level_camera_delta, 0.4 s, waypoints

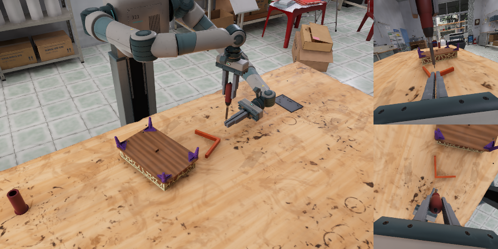R 182 691 1102, 1 100 2, -75 -1 66, 35. L 192 863 1109, -82 20 -54, -56 0 83, 4. Base. Camera 1684, 0 62 79, 100 0 0

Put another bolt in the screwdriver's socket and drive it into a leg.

R500491500500500500465 L514500509500500500503 B500500500
